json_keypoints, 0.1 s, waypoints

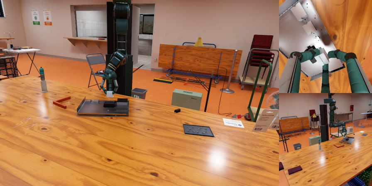R 318 -104 96, -1 0 -100, -37 93 0, 30, tips 0 -27 152, 14 8 148, -23 13 151. Base. Camera 1453 -154 494, -92 21 -34, 21 98 5
{"arm": {"points": [318.6, -103.6, 215.9, 326.8, -126.8, 95.9, 308.5, -80.5, 96.0], "thumb": [0.0, -27.2, 151.9], "index": [14.1, 8.1, 148.1], "middle": [-22.8, 13.1, 151.1]}, "base": [0.0, 0.0, 0.000]}

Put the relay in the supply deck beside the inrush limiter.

{"arm": {"points": [317.3, -105.2, 191.8, 324.0, -121.8, 71.9, 311.4, -89.2, 71.8], "thumb": [-1.0, -19.1, 148.9], "index": [14.7, 8.2, 148.1], "middle": [-11.1, 10.8, 147.2]}}
